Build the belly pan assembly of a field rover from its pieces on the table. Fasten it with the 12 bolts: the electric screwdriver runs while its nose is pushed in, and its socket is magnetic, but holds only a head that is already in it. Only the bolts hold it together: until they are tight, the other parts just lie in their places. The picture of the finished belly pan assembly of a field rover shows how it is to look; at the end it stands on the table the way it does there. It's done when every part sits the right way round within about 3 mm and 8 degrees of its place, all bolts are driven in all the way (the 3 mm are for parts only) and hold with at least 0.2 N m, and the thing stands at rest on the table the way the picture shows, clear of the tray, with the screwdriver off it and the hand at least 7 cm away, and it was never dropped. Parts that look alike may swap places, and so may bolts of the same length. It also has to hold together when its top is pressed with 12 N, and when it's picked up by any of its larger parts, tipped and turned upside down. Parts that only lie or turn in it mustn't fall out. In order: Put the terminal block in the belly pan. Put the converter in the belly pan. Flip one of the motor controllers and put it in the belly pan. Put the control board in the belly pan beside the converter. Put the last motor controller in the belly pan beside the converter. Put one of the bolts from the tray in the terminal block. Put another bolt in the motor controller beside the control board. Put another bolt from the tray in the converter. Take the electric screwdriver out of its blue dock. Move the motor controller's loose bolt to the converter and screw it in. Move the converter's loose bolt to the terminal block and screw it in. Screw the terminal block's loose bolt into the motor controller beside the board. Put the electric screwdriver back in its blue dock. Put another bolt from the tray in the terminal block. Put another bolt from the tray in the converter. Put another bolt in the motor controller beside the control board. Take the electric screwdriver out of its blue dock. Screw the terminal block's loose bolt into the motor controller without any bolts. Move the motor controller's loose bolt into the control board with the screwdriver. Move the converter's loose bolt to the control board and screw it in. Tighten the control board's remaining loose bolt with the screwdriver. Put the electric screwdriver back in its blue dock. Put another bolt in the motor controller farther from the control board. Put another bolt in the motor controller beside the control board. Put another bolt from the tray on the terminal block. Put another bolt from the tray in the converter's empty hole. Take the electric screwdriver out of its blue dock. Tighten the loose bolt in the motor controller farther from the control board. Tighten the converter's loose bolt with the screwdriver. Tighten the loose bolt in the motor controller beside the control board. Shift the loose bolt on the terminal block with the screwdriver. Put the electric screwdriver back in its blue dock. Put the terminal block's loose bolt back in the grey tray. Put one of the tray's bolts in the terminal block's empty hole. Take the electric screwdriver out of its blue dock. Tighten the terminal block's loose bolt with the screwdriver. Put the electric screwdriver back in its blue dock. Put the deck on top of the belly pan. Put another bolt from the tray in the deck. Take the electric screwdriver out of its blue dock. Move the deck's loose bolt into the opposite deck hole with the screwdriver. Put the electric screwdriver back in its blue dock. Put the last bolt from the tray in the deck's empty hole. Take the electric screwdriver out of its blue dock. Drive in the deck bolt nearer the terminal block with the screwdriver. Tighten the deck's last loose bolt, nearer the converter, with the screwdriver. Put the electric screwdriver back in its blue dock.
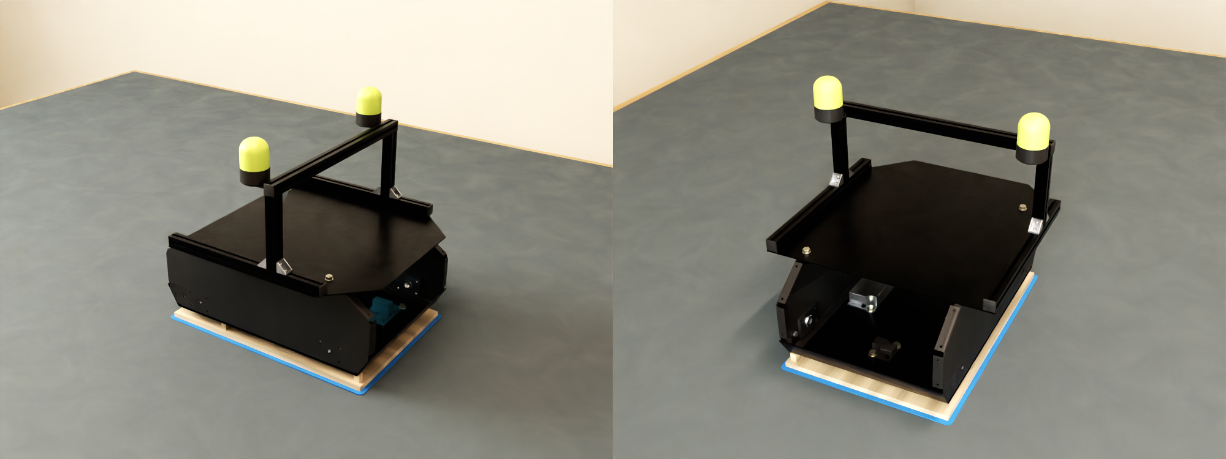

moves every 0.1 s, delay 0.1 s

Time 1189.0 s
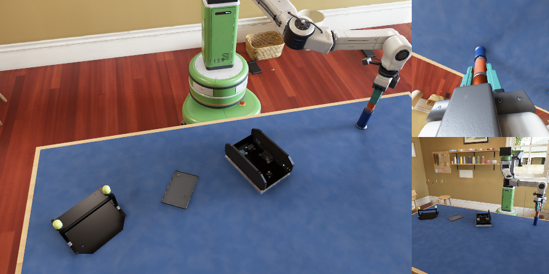C548 R673725500503600498439500421030e588664523

R499501499500500500520
hold
hold
hold
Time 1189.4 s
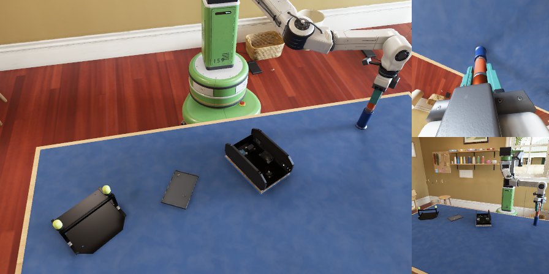C548 R672725500503600499439501421038e588664523

hold
hold
hold
hold
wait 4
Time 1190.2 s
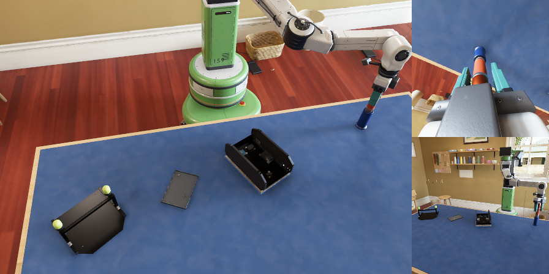C548 R672725500503600498439500421050e588664523

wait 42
R500497500
R500488500
R500476500
R500464501
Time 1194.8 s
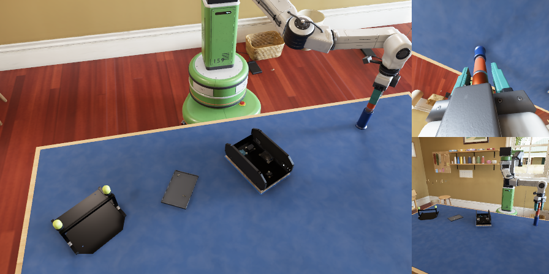C548 R672722500503600498439500421050e587663522

R500459501
R501459500e502477495
R501464499
R500472499
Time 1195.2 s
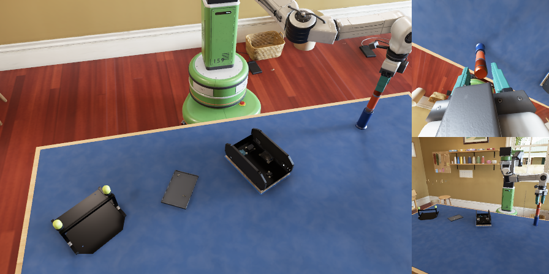C548 R673705500503600498439500421050e587655520

R499482500
R499491500
hold
hold
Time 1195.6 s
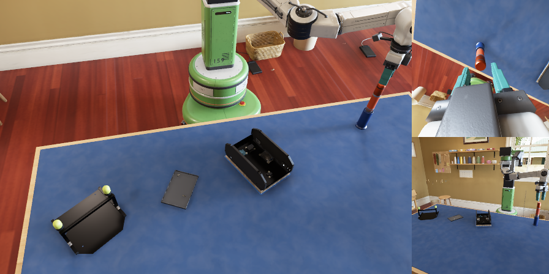C548 R672699500503600498439500421050e587651519

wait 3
B502497500
B506492500
B509487500
R500500500 B512482500
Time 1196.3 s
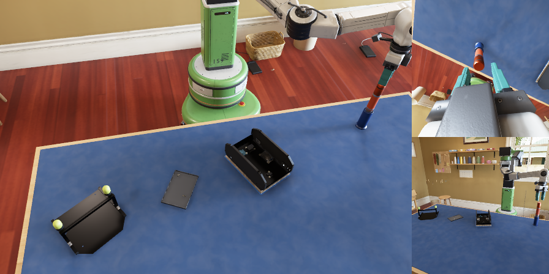C548 R671699498503600498439500421050e586651518

B516477500
B519472500
B522468499
B525465499
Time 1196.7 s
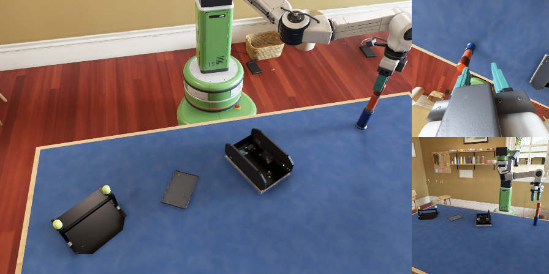C548 R663699489503600498439500421050e578651509

B528461500
B530457500
B532454500
B534451499
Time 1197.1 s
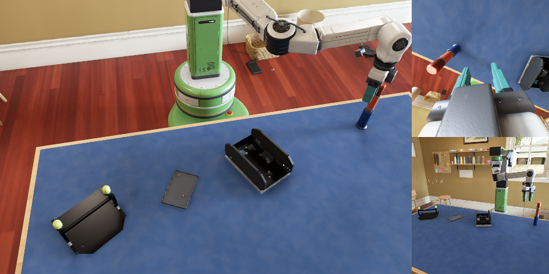C548 R645699471503600498439500421050e558651489

B535449499
B537447500
B538446500
B538445499
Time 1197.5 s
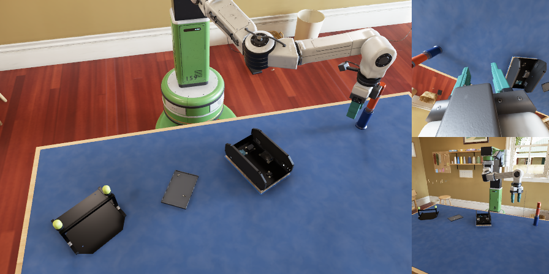C548 R628699454503600498439500421050e543651474

B538445499
B538445500
B538446499
B537447499
